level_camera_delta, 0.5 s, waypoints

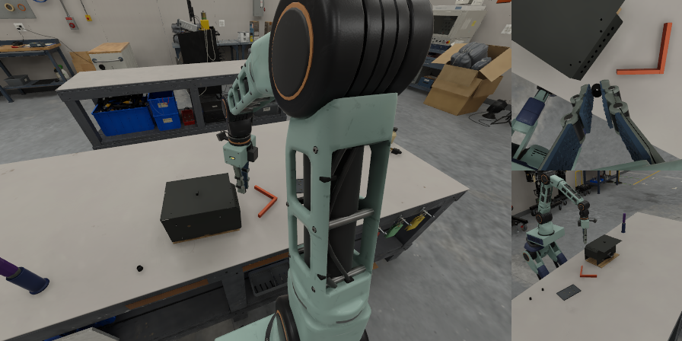R -44 469 472, 1 100 0, 43 0 90, 14. Base. Camera 691, 0 65 76, 100 0 0

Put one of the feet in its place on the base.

R448516486499474500486 B500500500
